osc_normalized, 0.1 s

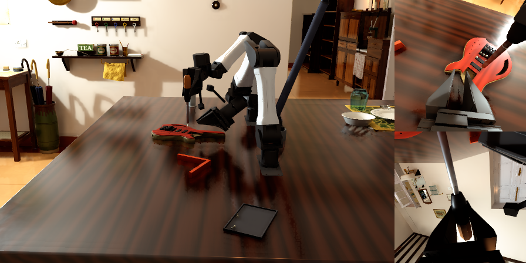R 367 -9 943, 33 94 -10, -94 33 1, 27. L 312 37 845, 79 16 -60, 17 -99 -4, 24. Camera 263 1599 1262, 4 -96 -28, -100 -4 1

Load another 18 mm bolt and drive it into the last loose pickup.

[0.005, -0.005, -0.011, 0.000, -0.003, -0.004, 0.55, 0.000, 0.000, 0.000, 0.000, 0.000, 0.000, 0.37]
